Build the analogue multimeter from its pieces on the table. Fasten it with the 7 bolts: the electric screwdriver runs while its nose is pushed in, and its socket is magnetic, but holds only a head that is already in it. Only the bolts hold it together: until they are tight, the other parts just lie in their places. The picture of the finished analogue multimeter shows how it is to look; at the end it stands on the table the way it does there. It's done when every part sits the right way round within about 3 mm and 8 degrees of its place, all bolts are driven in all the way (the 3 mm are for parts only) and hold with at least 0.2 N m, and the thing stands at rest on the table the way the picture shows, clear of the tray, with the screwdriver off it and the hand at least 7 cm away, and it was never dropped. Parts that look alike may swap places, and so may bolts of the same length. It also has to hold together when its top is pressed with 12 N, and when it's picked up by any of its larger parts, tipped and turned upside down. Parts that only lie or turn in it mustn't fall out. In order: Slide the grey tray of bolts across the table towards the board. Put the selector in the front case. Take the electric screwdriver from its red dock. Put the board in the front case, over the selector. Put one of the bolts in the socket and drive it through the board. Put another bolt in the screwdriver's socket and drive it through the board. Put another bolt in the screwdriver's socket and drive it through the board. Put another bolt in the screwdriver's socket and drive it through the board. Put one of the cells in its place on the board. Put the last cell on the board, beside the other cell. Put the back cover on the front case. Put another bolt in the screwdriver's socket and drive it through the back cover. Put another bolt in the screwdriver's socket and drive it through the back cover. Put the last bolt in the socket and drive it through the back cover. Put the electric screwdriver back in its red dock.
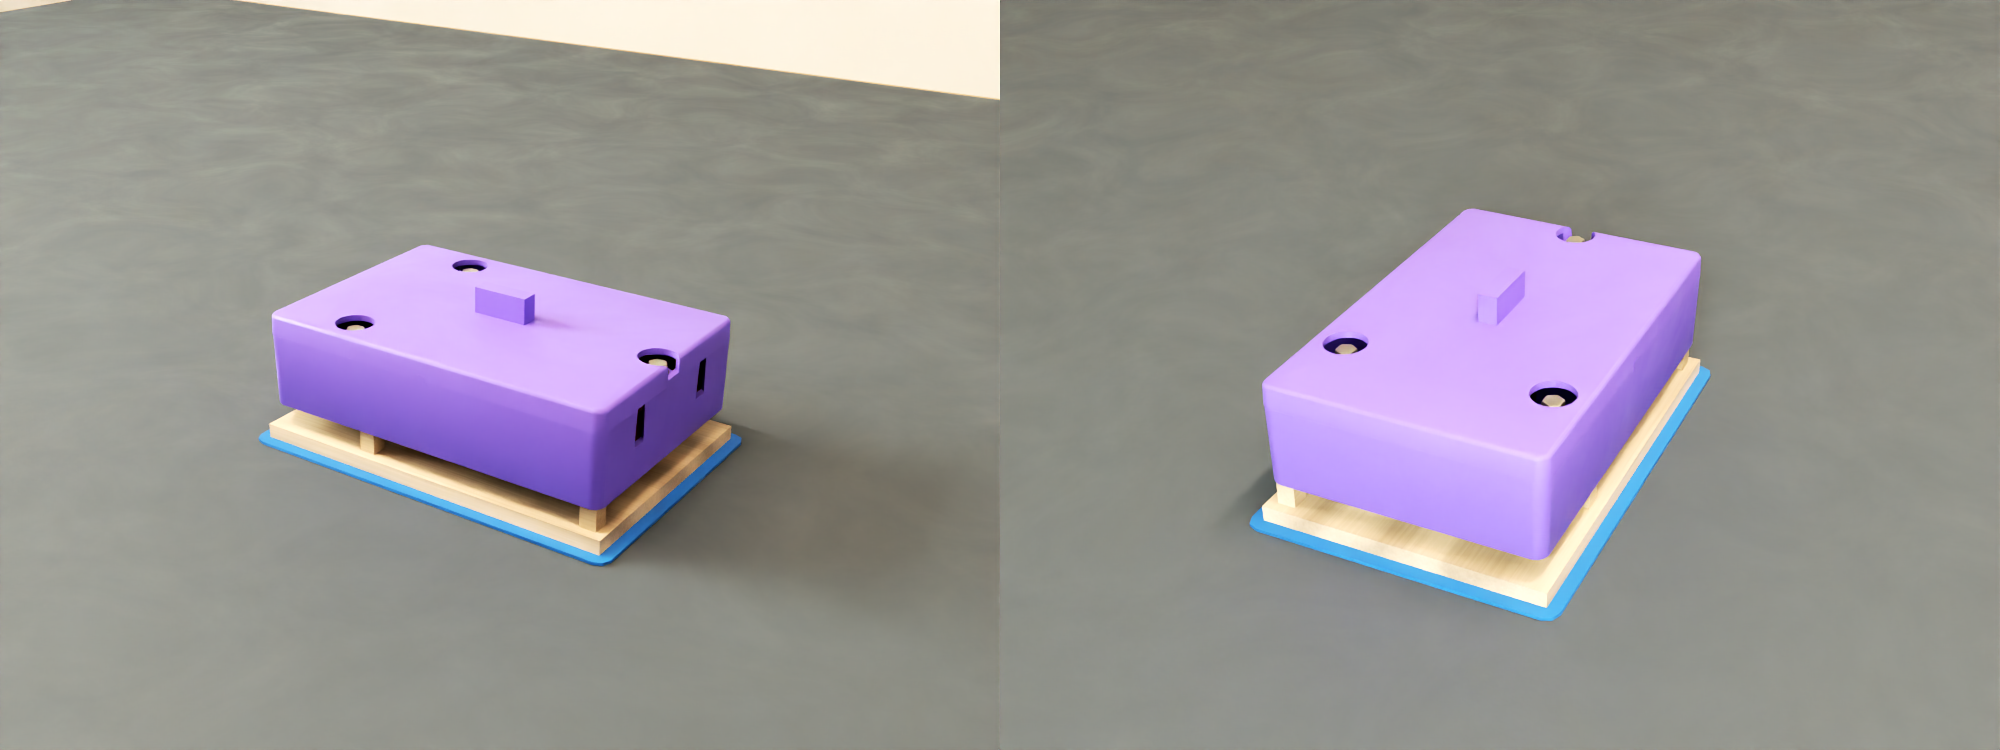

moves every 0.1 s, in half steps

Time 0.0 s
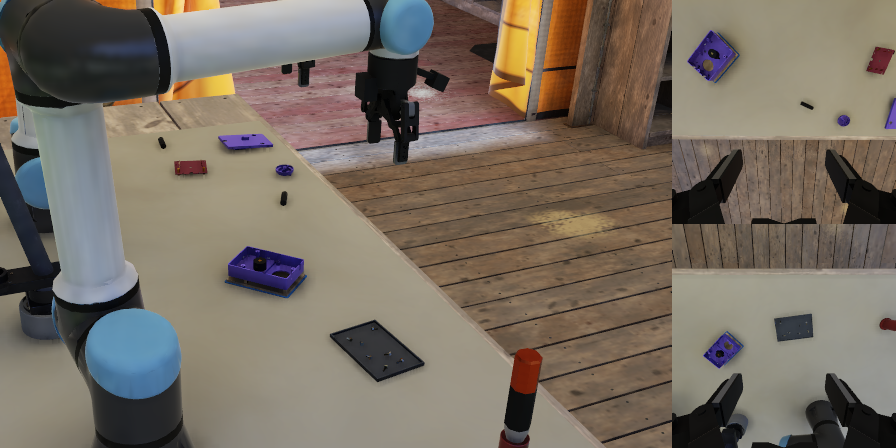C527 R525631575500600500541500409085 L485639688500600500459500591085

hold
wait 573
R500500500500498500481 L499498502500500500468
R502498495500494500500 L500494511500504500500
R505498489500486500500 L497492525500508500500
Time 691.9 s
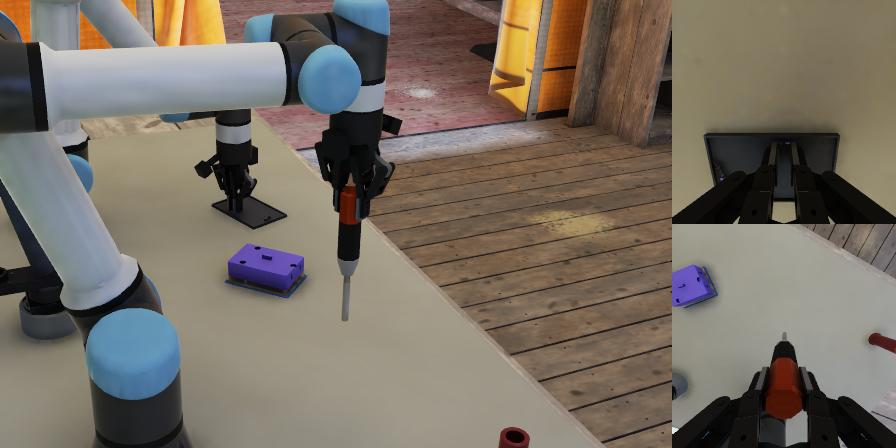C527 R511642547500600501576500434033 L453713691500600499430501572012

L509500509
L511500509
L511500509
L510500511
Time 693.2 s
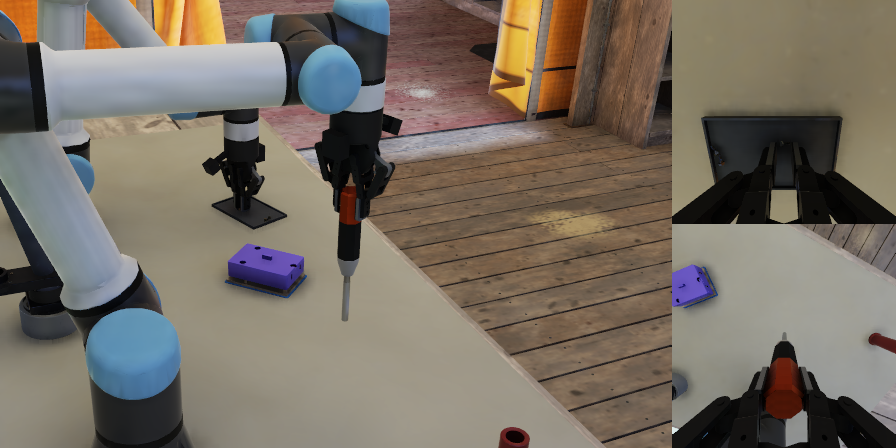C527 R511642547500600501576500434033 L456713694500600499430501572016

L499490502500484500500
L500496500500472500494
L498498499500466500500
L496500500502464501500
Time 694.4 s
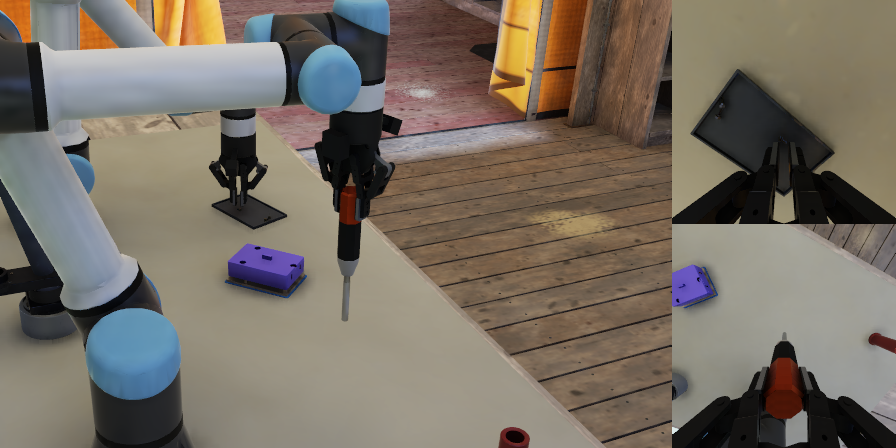C527 R511642547500600501576500434033 L455711694500600500400500504010

L499498502502462501500
L499498502500462500500
L497498501500464500500
L498498499502462501500
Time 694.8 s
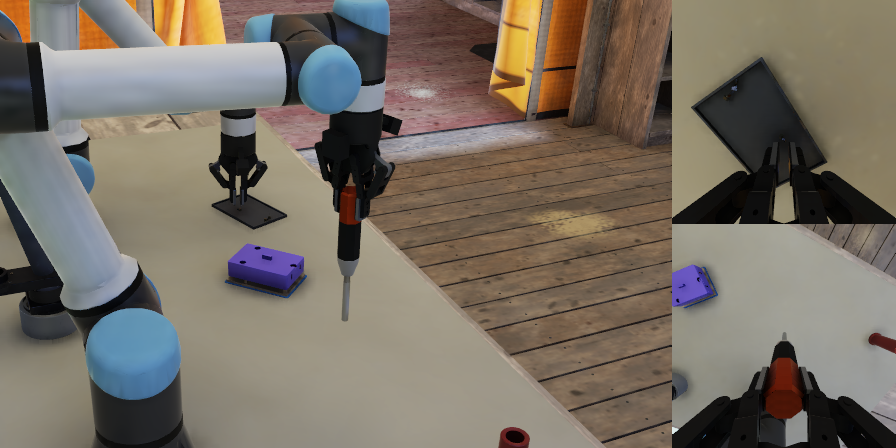C527 R511642547500600501576500434033 L454710695499600501403499476010

L498498499502462501500
L497498501502462501500
L497498501503462499500
L498498499501464498500
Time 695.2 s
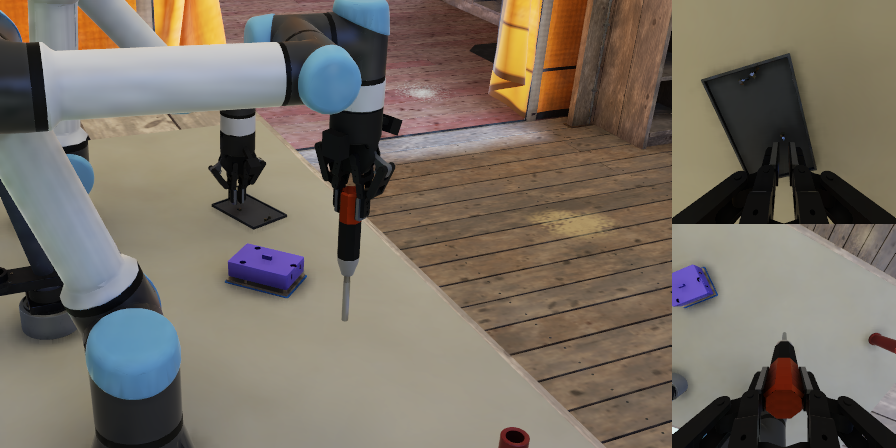C527 R511642547500600501576500434033 L454710695498600502414500448010

L497498501500466500500
L497498501502470501500
L498498499502478501500
L498500499500488500500
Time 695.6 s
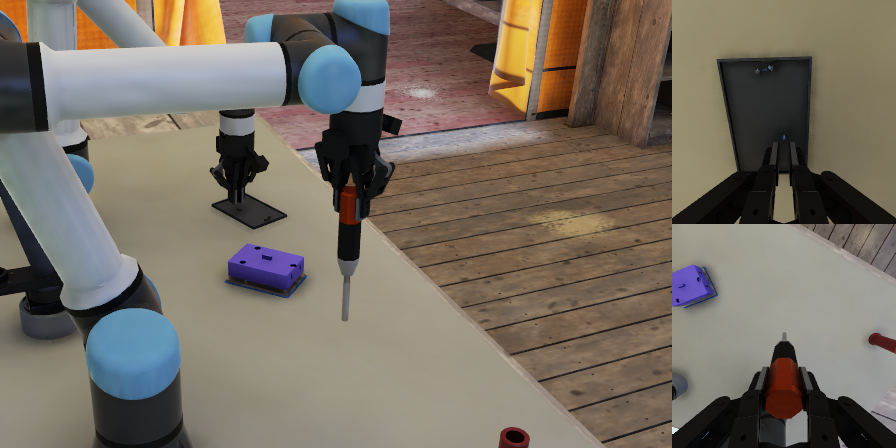C527 R511642547500600501576500434033 L453709694498600502428500431010

L500500500500494500500
hold
hold
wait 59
L499500502
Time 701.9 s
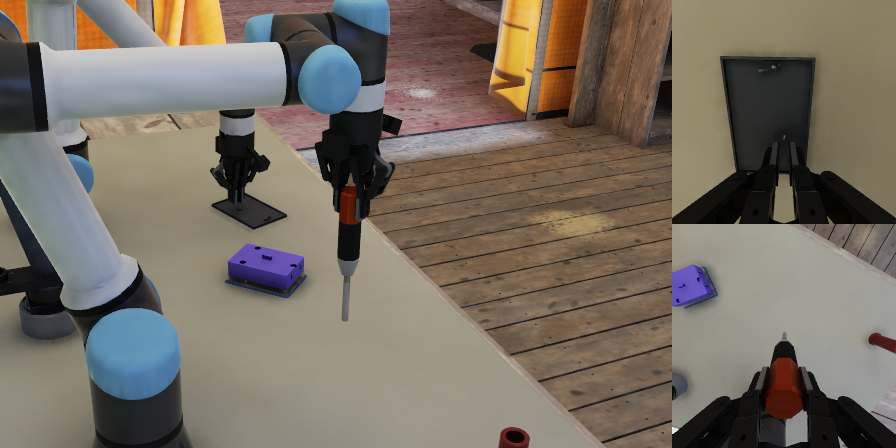C527 R511642547500600501576500434033 L453709694498600502430500429010

L499502502
L497508501
L497512501500502500500
L500512500
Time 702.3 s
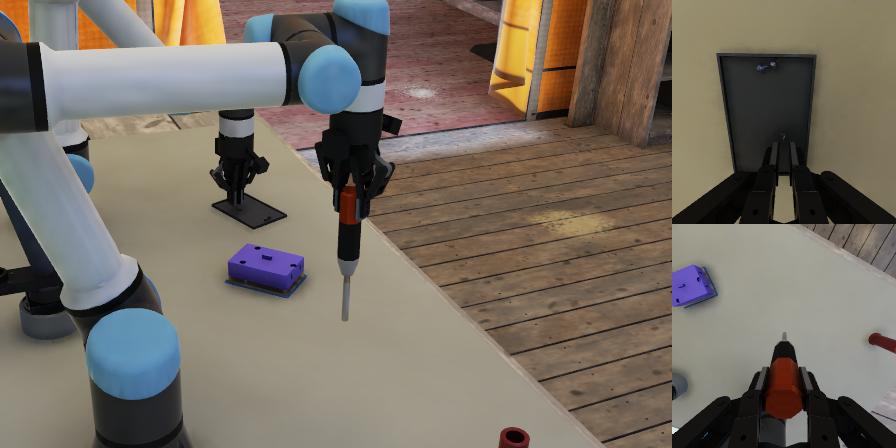C527 R511642547500600501576500434033 L453711695498600502429500429010

L500510500
L500510500
L500508500
L500506500
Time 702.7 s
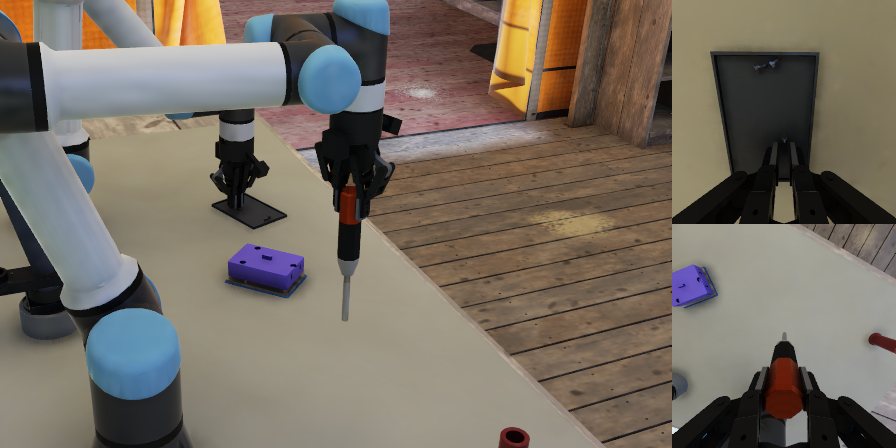C527 R511642547500600501576500434033 L453713695498600502429500430010

L500504500
hold
L500502500
L502504501
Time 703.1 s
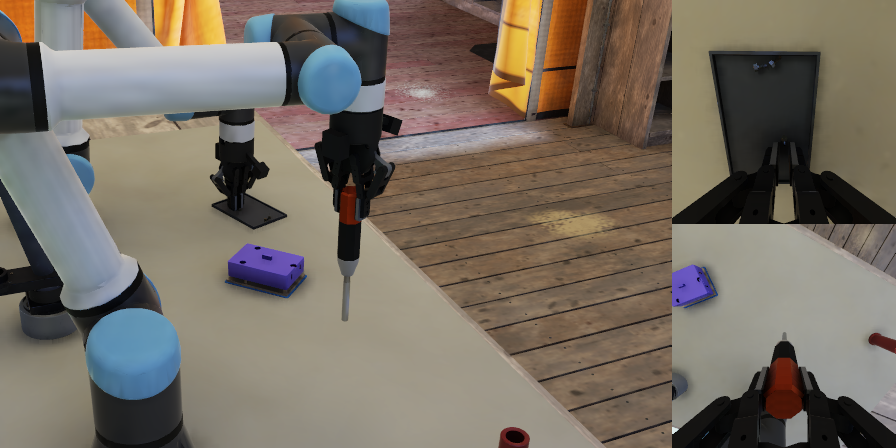C527 R511642547500600501576500434033 L453714695498600502429500430010

L500504500
L500500500
hold
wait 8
L500500500500500500490
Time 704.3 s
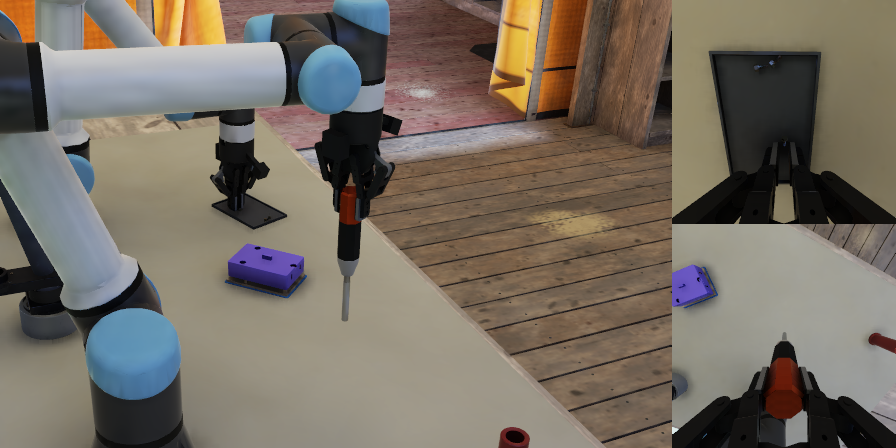C527 R511642547500600501576500434033 L453714695498600502429500430010

hold
hold
hold
hold
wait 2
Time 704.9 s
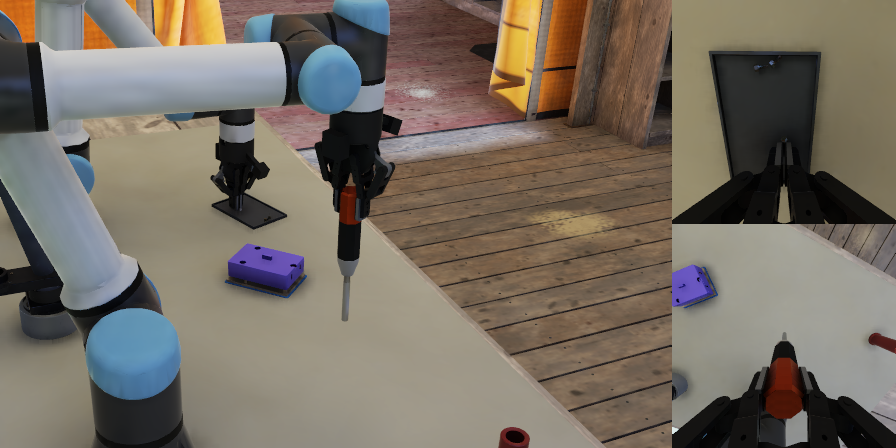C527 R511642547500600501576500434033 L453714695498600502429500430002

hold
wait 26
R499494502 L500498500
R495482511500502500500 L500488500
R490470526500504500500 L501476498498502499500
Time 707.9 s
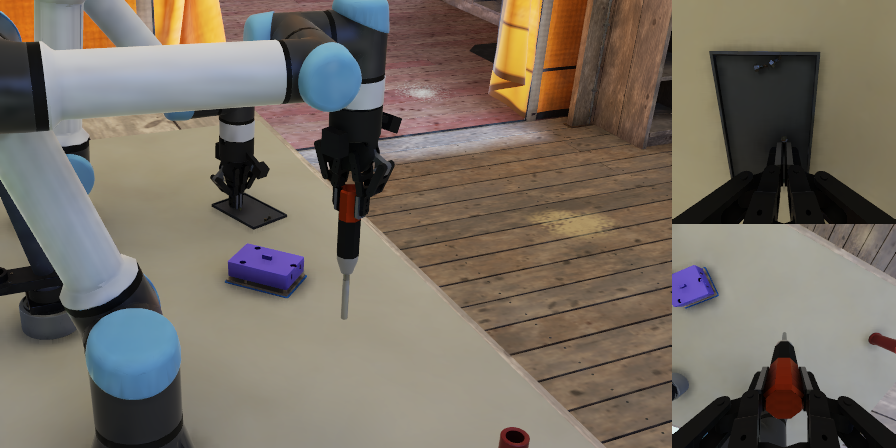C527 R511640547500600501575501434033 L453713695498600502429500430002

R481468557500506500500 L503468497486506498500
R471478584500508500500 L502468495475512497500
R467490593500510500500 L506470492469516497500
R464498596502510501500 L508472486467518496500
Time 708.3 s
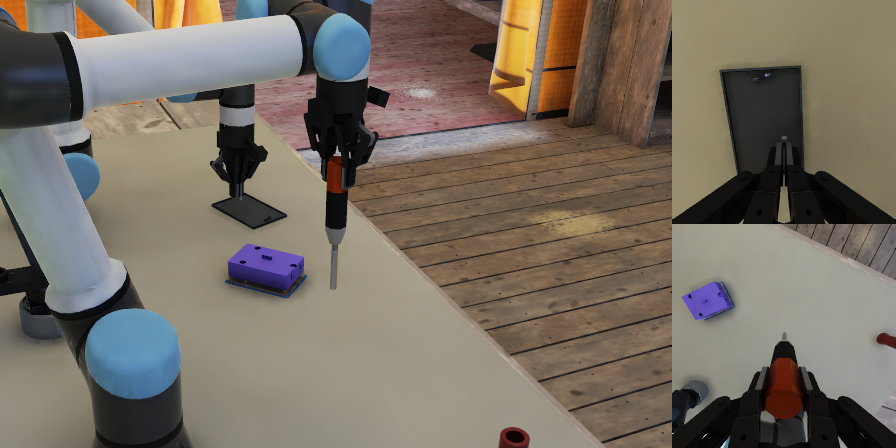C527 R505636563500600499571499430033 L454706693500599487423492436002

R461502597502510501500 L511474481466516493500
R459502600502510501500 L514480473467516492500
R460502603502510501500 L518484471467516492500
R462500604502510501500 L518488469465516491500
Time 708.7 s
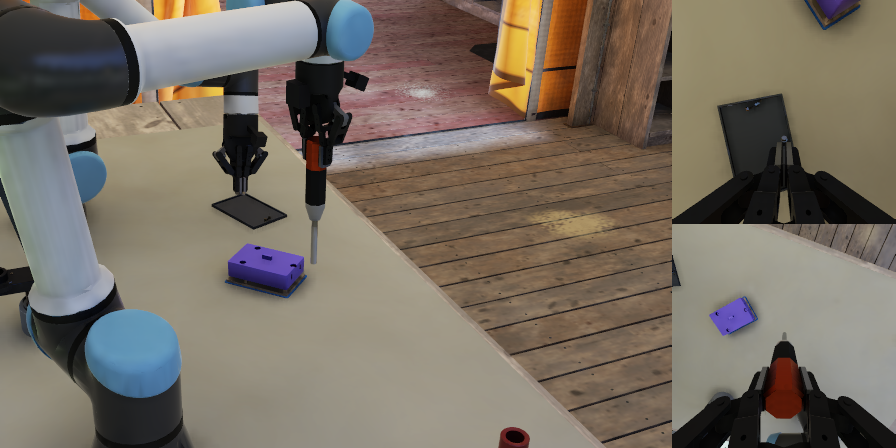C527 R497636585500600499565499424033 L457701688502593464415482450002

R466502601504510502500 L520492470466516489500
R464504600504510502500 L519496467466516489500
R464504600502510501500 L517498466466514489500
R464502600502510501500 L517500466465514486500
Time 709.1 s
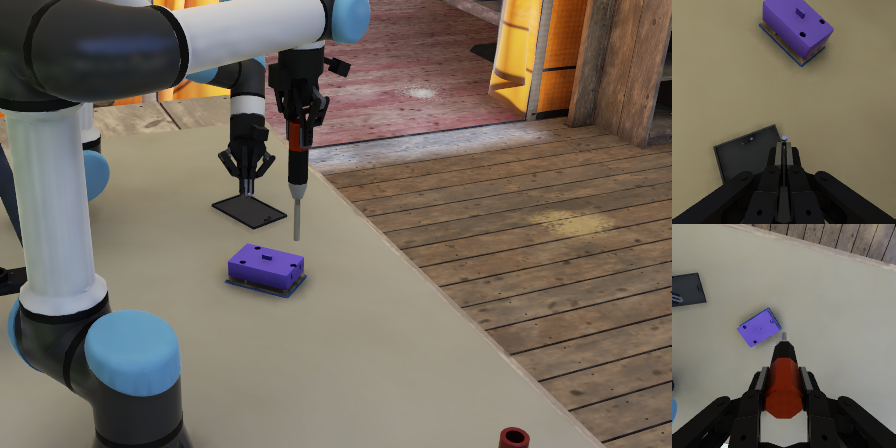C527 R489637607500600500559500420033 L461700681503582442409479465002

R463502602502510501500 L519500467465512484500
R463502602502510501500 L519498467465512484500
R465502603502510501500 L517500468465512484500
R465500603502510501500 L517500468466510483500
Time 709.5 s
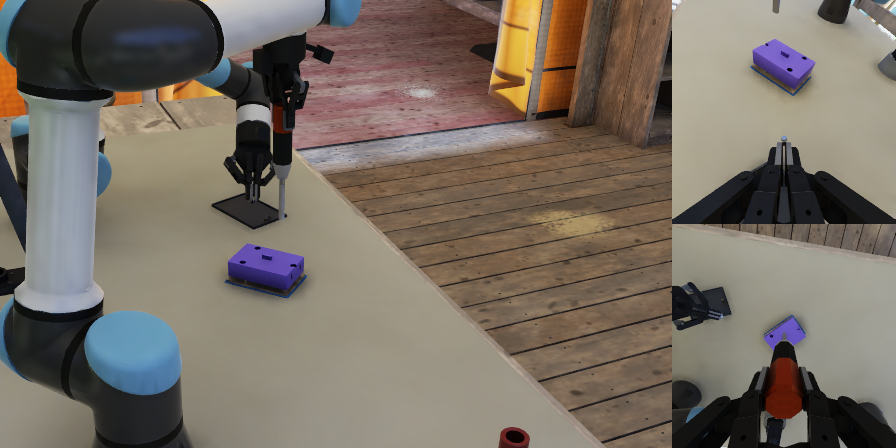C527 R481638629500600500553500415033 L465700674505565424404483479002

R466500601502510501500 L516500465466510483500
R467500597502510501500 L514500465467510481500
R470504585502508501500 L513502466467508481500
R474506567502506501500 L510502467469506482500
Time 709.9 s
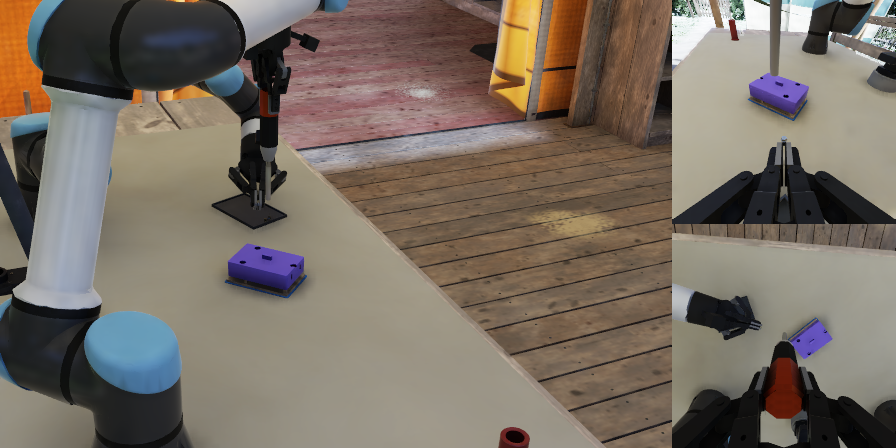C527 R474638649500600500547500412033 L468700667507544411401493488002

R482512545503504499500 L505500469472504485500
R491514525501504498500 L503498473477504488500
R496508509 L503498475
R499500502 L501500478495502498500
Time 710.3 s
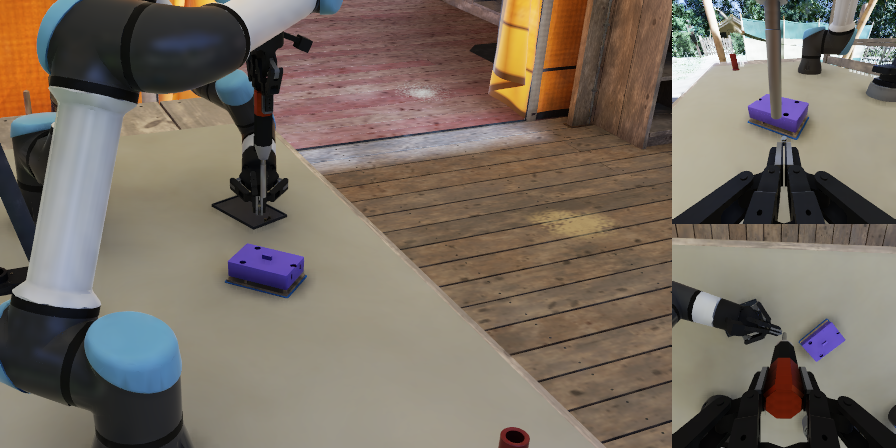C527 R471641656501600500544500410033 L469699660508529405400500492002

L500500489
hold
hold
hold
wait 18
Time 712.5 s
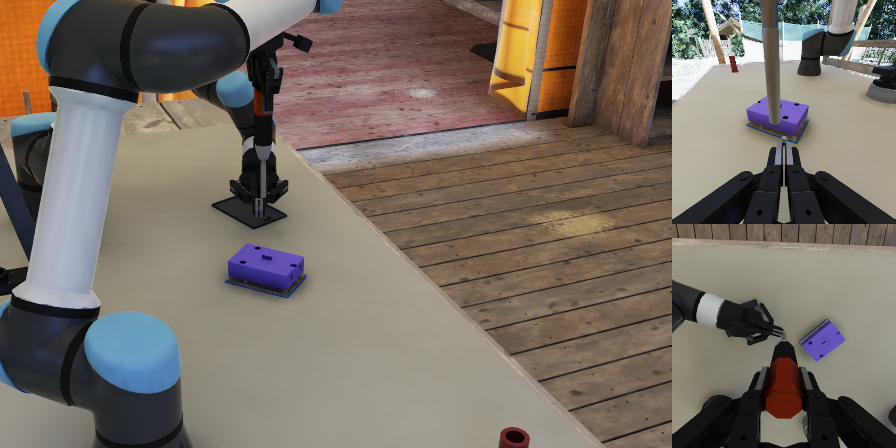C527 R471641656500600501544500410033 L469699659507528404400500492002

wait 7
R500498500
R496506500
R492516499500498500500
R489516500
R491510500500498500500
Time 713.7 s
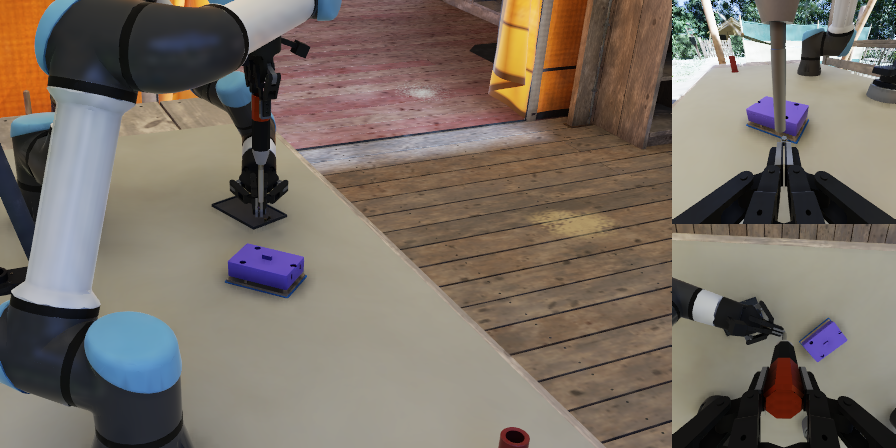C527 R470644656500600500545500411033 L469699659507528404400500492002

R494506499 L500498500
R498506499
R500502500
R500502500
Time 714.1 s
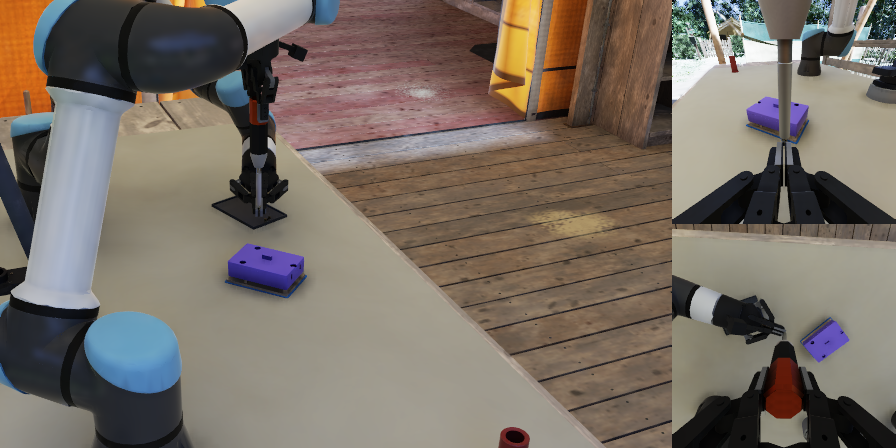C527 R469646656500600500546500411033 L469699659507528404400500492002

hold
hold
R500496500
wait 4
R500498500
R500500500500498500500
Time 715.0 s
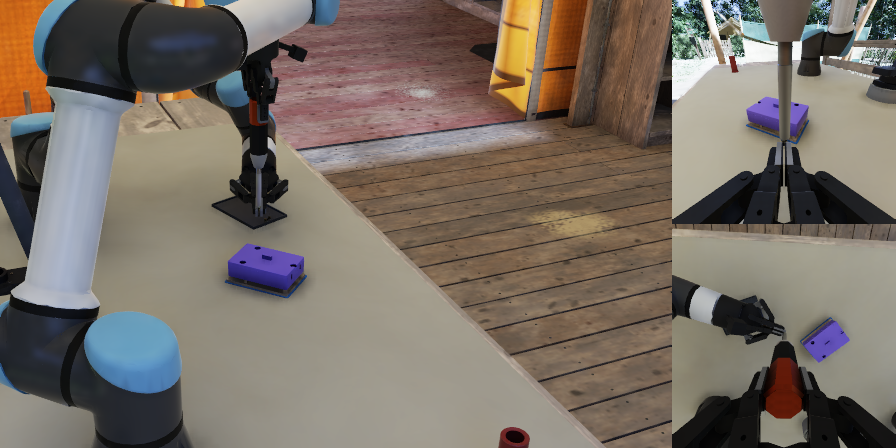C527 R469646656500600500546500411033 L469699659507528404400500492002

R500502500
R500502500
hold
R500502500
R500502500500506500500
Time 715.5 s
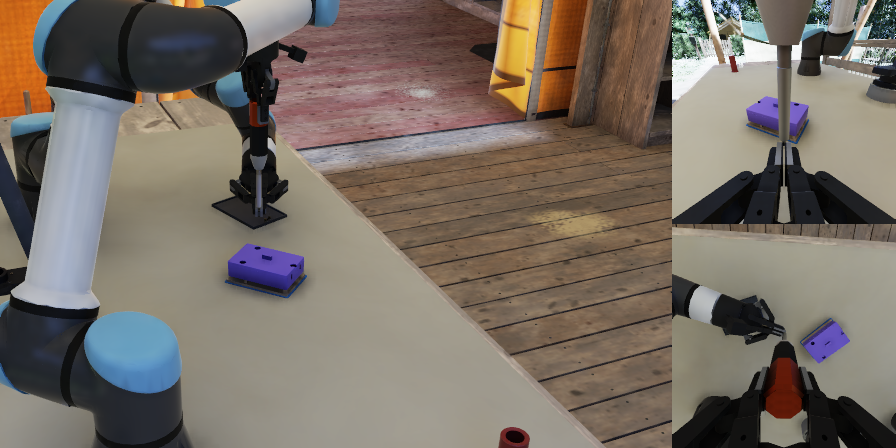C527 R469647656501600500546500411033 L469699659507528404400500492002

R500502500500512500500
R500502500500516500500
R502500501500518500500
R502498501500518500500
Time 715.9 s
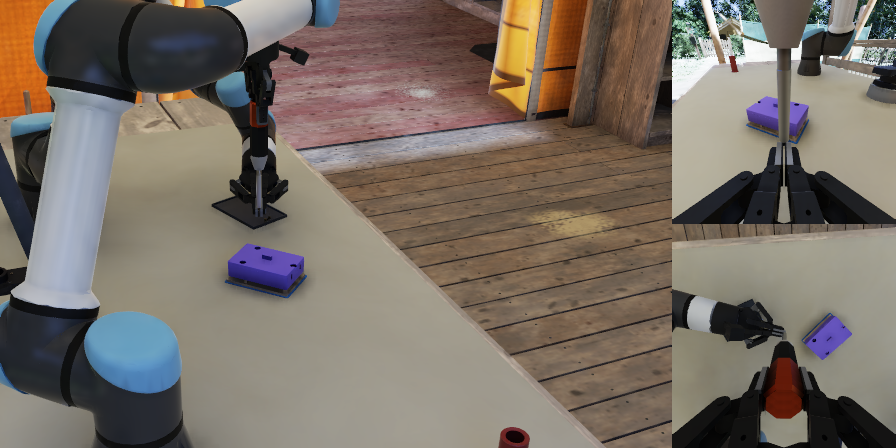C527 R469647656501600500535500406033 L469699659508528404400500492002

R502498501500516500500
R500498500500512500500
hold
hold
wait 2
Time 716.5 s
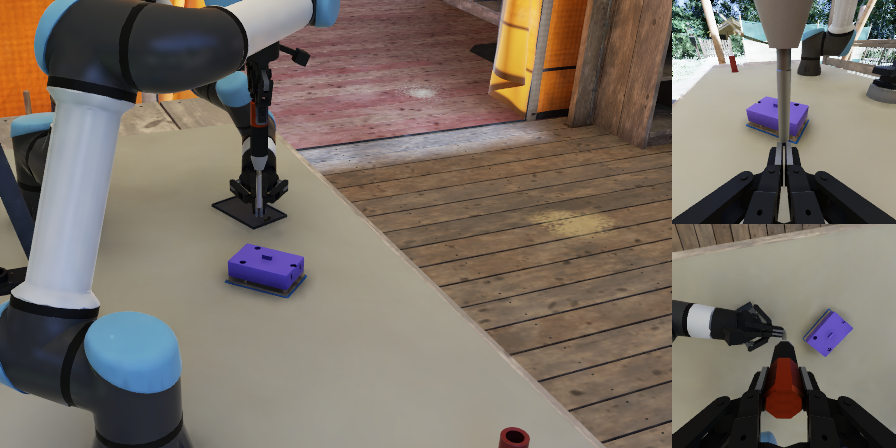C527 R469647656500600500528500404033 L469699659507528404400500492001

hold
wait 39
L500500500500500500514
L500500500500500500504
hold
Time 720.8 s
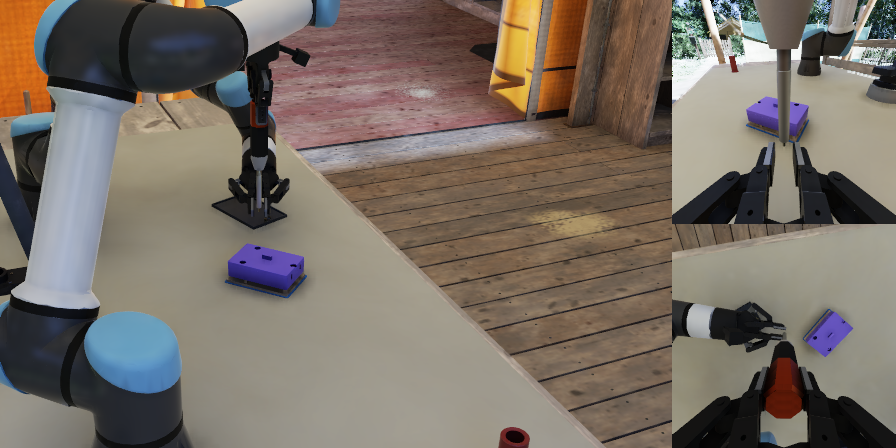C527 R469647656500600500528500404033 L469699659507528404400500492010

R500490500 L499498506
R502484495 L500496515503500499500
R512478473 L501498518514502493500
R523478449 L501500518523504488520
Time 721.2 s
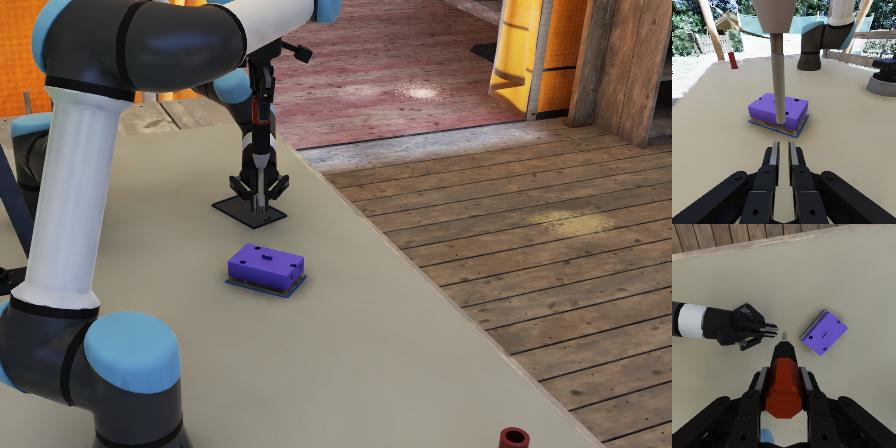C527 R471644652501600500528500404033 L469699662508534406400504494011

R534486430 L501500518529508484500
R540496420 L500500520532510483500
R543500414 L499500522534510482500
R542502411 L499504522533510484500
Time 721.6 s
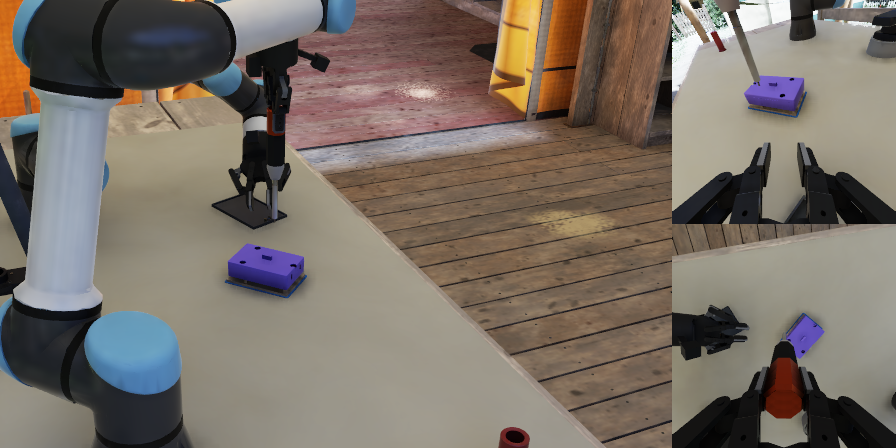C527 R479644635500600501528501404033 L469699666507554416402517503030

R540504415 L502504521533512484500
R538508421 L504504521534512487500
R533514431 L504504521534514487500
R525520450 L502506521532516488500
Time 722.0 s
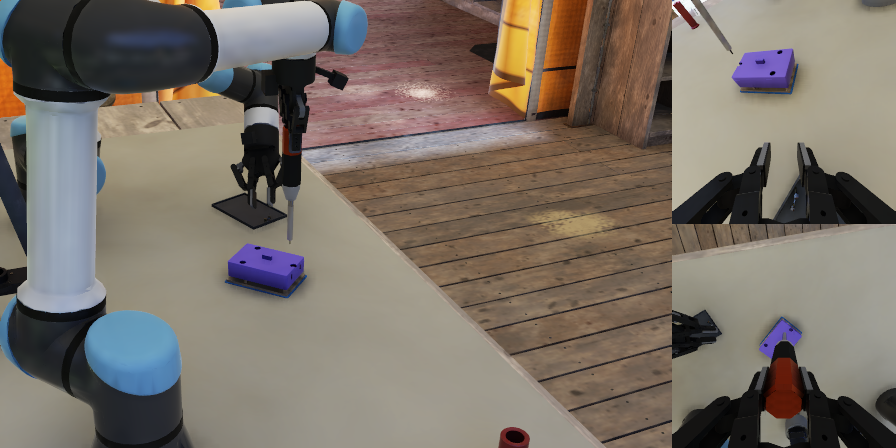C527 R487646619500600501528501404033 L469700671505572431405525518030

R516522470 L502506521534516489500
R508516488 L502506521534516489500
R502508496 L502504521533518491500
L502506521532518492500
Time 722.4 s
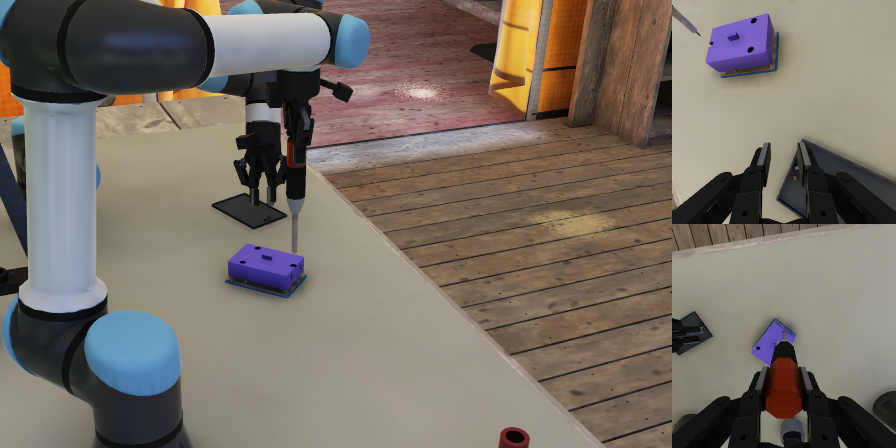C527 R489650616500600500528500404033 L470701676504586449410525536030

R499498502 L501506522534518493500
L501506522534518493500
L502508521534520493500
L503510519533520495500
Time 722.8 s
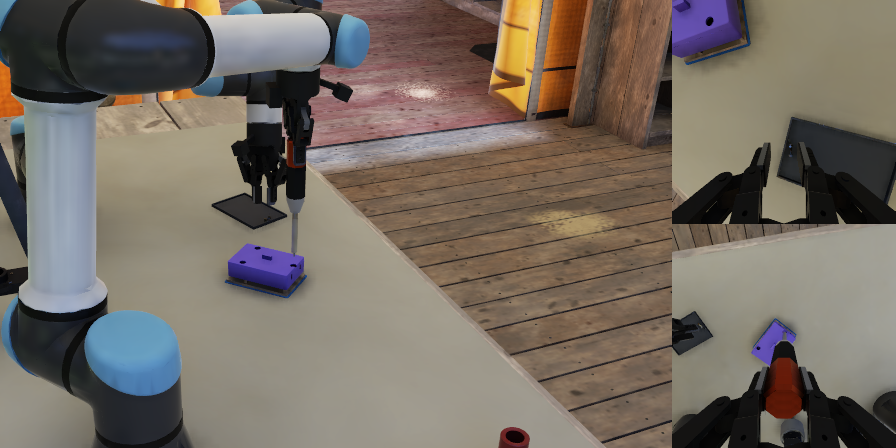C527 R489650616500600500528500404033 L470703680503596471418519554030

L503512517532522497500
L502512516531520499500
L499514513529518500500
L499514508524516500500
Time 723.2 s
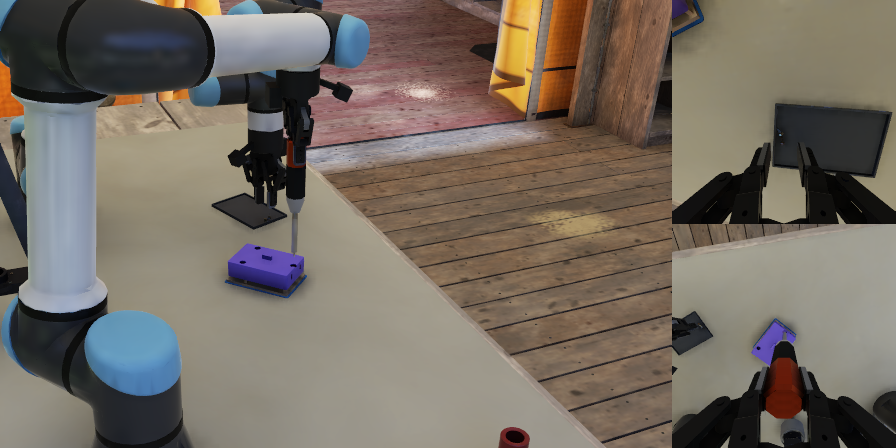C527 R489650616500600500528500404033 L470706684501600492427506568030

L498512504517512501500
L499506502513508501500
L500502500
hold
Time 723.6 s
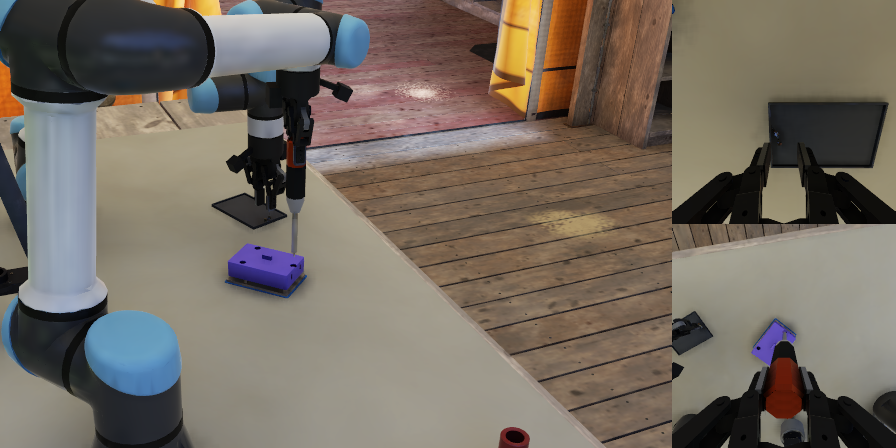C527 R489650616500600500528500404033 L470707684500600499430501572030

hold
hold
hold
hold
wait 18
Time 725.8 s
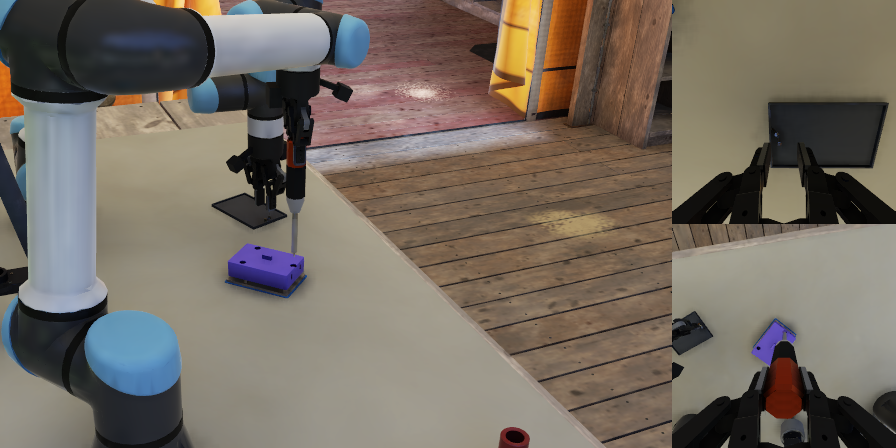C527 R489650616500600500528500404033 L470707684500600499430501572030

hold
hold
hold
hold
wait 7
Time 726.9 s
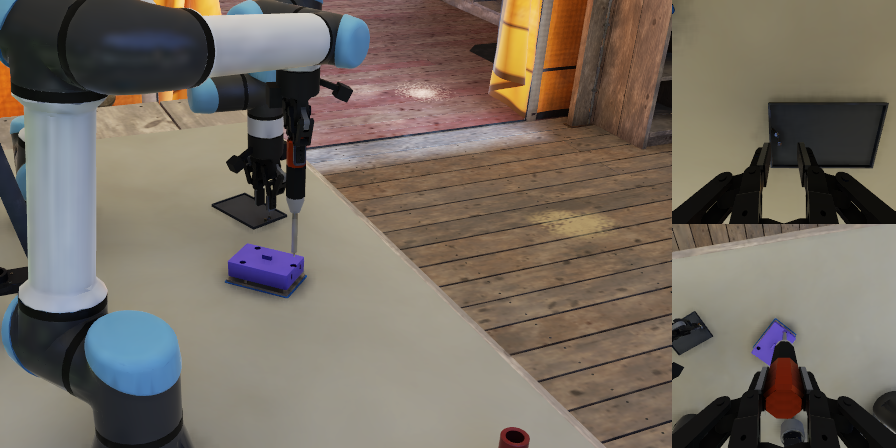C527 R489650616500600500528500404033 L470707684500600499430501572030

hold
hold
hold
hold
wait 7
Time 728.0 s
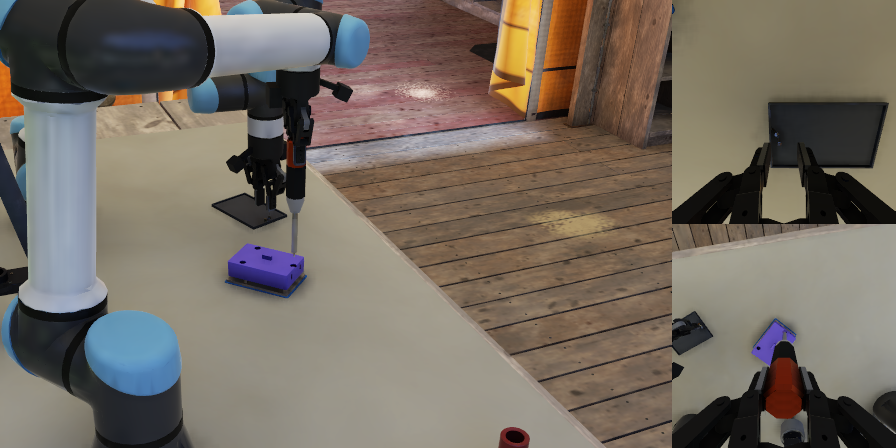C527 R489650616500600500528500404033 L470707684500600499430501572030

hold
hold
hold
hold
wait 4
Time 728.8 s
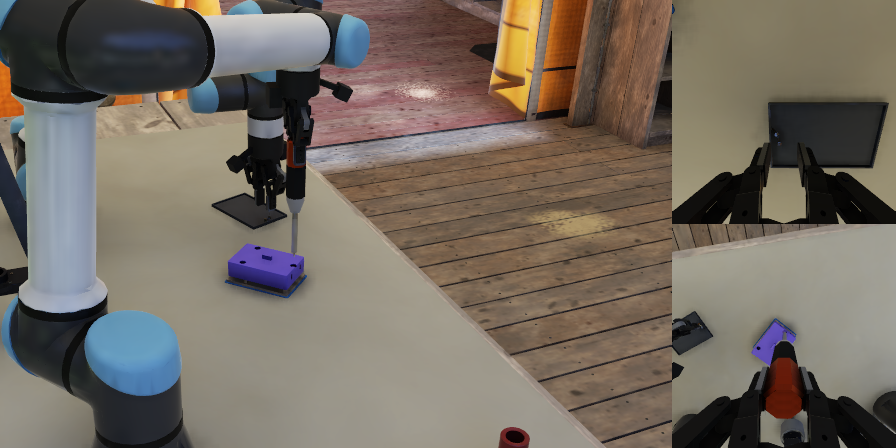C527 R489650616500600500528500404033 L470707684500600499430501572030

hold
hold
hold
hold
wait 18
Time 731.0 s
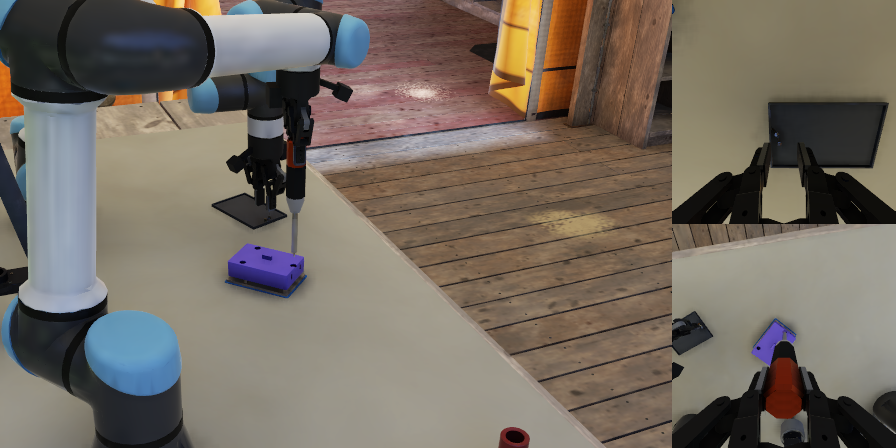C527 R489650616500600500528500404033 L470707684500600499430501572030

hold
hold
hold
hold
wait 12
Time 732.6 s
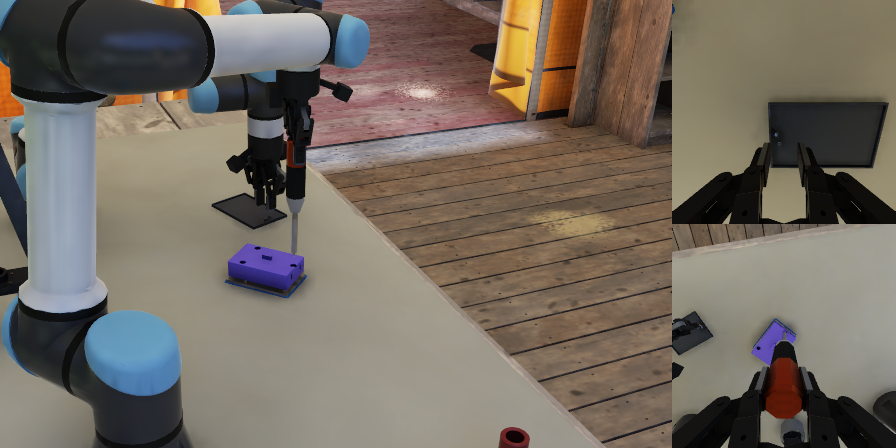C527 R489650616500600500528500404033 L470707684500600499430501572030

hold
hold
hold
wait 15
R500500500
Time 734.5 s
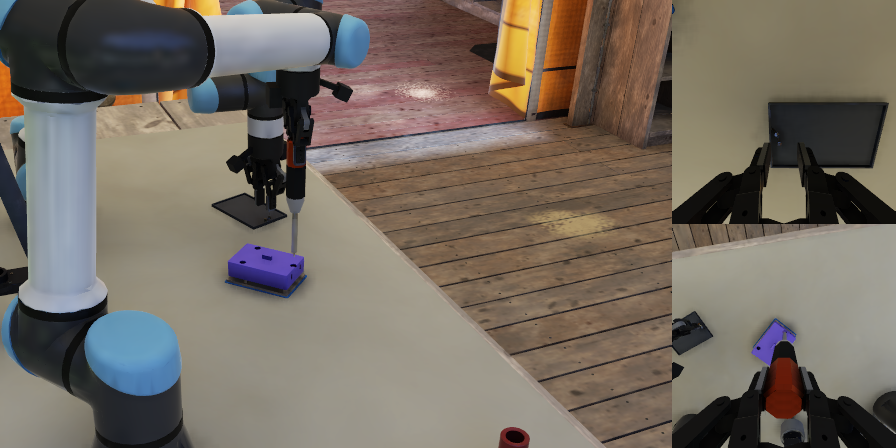C527 R489650616500600500528500404033 L470707684500600499430501572030

R500506500
R498514499
R498516499
R498514499
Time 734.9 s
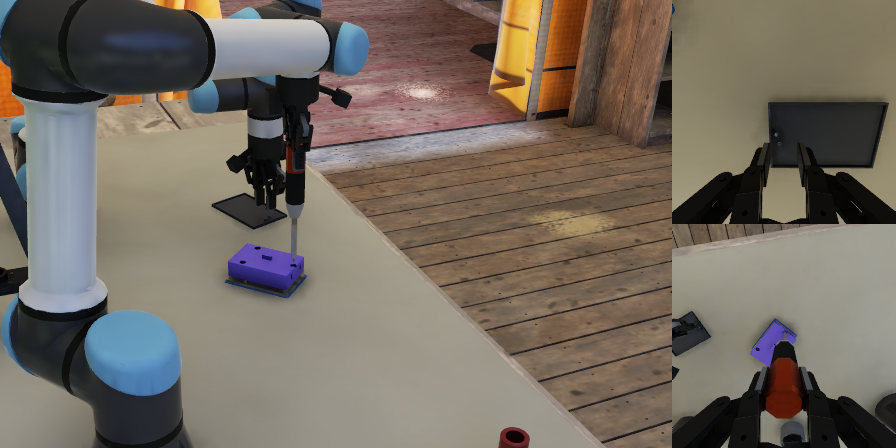C527 R488653616500600500528500404033 L470707684500600499430501572030

R498510499
R500508500
R500506500
R500504500
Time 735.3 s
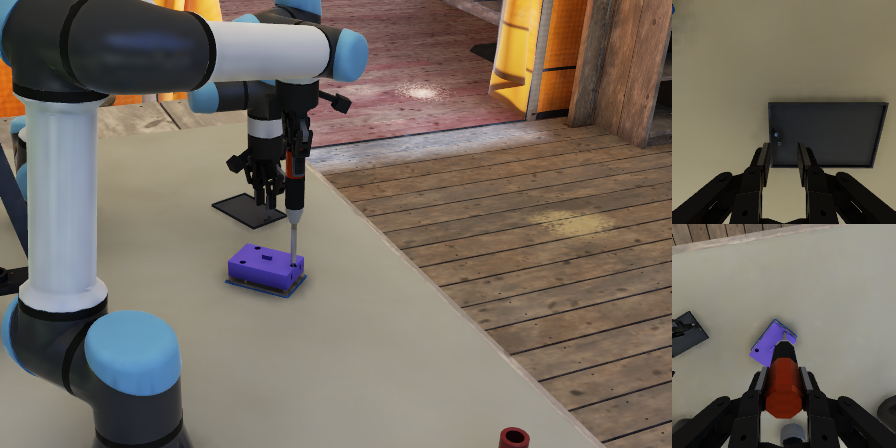C527 R488655616500600500528500404033 L470707684500600499430501572030

R500502500
R500502500
R500504500
hold
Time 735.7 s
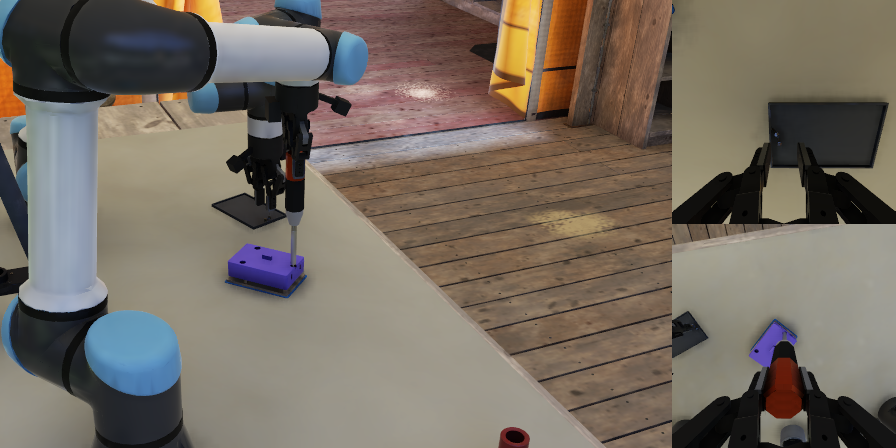C527 R488656616500600500528500404033 L470707684500600499430501572030

R500500500
hold
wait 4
R500502500
R500506500
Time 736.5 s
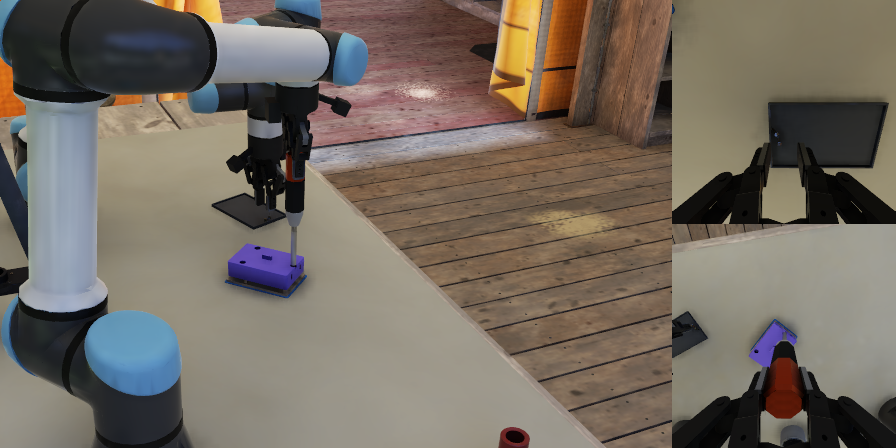C527 R488657616500600500528500404033 L470707684500600499430501572030

R500508500
R498508499
R498510499
R500506500
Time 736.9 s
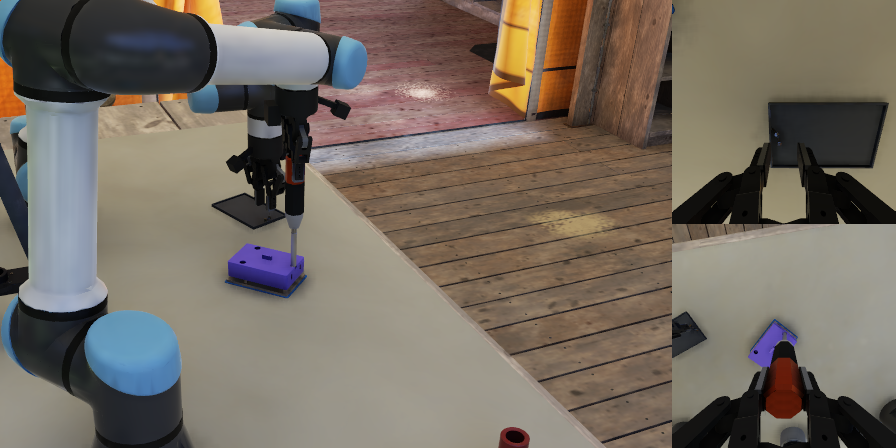C527 R488658616501600500528500404033 L470707684500600499430501572030

hold
hold
hold
hold
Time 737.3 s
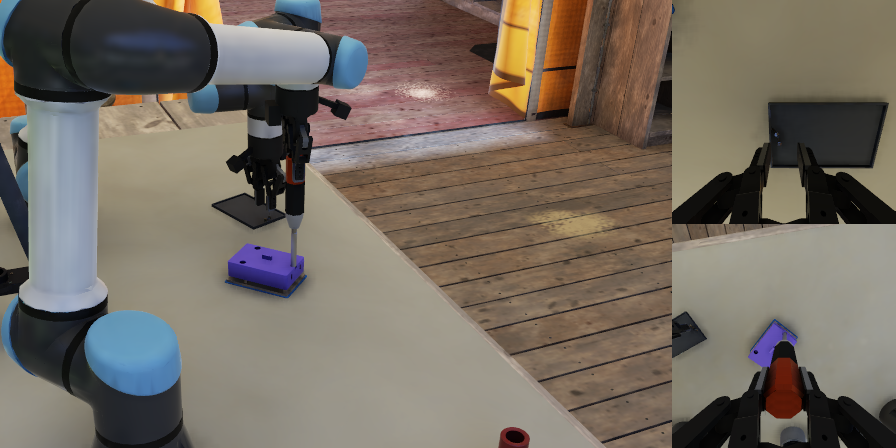C527 R488658616501600500528500404033 L470707684500600499430501572030

hold
R498506499 L500502500
L500508500
R500508500 L500512500
